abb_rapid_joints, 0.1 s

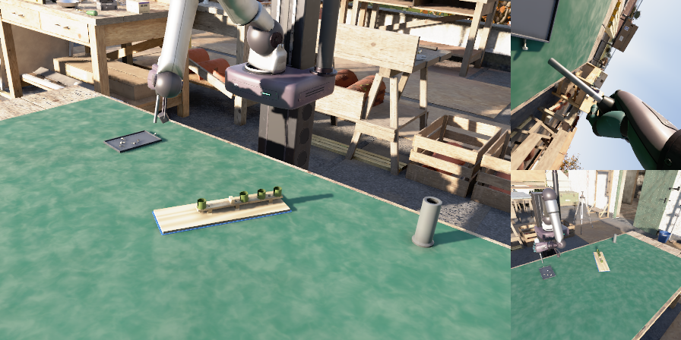R joints 14 47 6 116 117 -90 -95, 258 -217 148, -93 -26 -24, 27 -96 -1, 0, tips 34 65 102, 20 38 68, 5 37 68, -9 32 64, -22 31 61. Torso joints 655. Base. Camera 1290 919 604, -71 -54 -44, -62 78 5
MoveAbsJ [14.5,47.2,6.5,115.6,117.1,-90.4,-95.2], vmax, fine, tool0;
g_MoveTo 0.0;
Set_thumb [34.3,65.5,101.6];
Set_index [20.0,37.9,68.1];
Set_middle [5.1,36.6,68.0];
Set_ring [-9.4,31.7,63.9];
Set_little [-21.7,30.5,61.4];
Set_torso [655.2];
Set_base [0.0,0.0,0.0];

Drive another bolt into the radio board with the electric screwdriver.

MoveAbsJ [16.3,39.6,6.4,126.3,109.1,-79.1,-85.6], vmax, fine, tool0;
Set_thumb [32.6,69.1,98.9];
Set_index [21.1,45.9,55.2];
Set_middle [4.8,44.6,56.0];
Set_ring [-10.7,41.7,54.9];
Set_little [-21.6,39.7,49.2];
Set_base [-0.1,0.1,0.0];
